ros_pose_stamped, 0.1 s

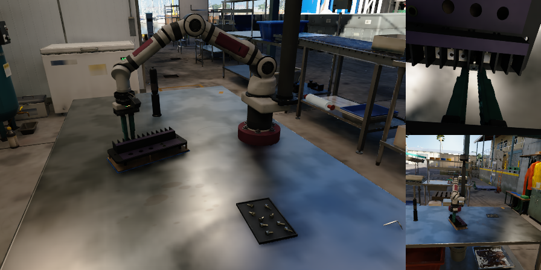R 511 -26 62, 1 -2 -100, 95 31 1, 13. Camera 518 965 480, -25 -88 -40, -96 29 -2
pose: {position: {x: 0.5112, y: -0.0260, z: 0.0624}, orientation: {x: 0.588, y: 0.809, z: -0.005, w: 0.011}}
gripper: {position: 0.0128}

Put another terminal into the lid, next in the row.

pose: {position: {x: 0.5112, y: -0.0260, z: 0.0614}, orientation: {x: 0.588, y: 0.809, z: -0.004, w: 0.011}}
gripper: {position: 0.0188}
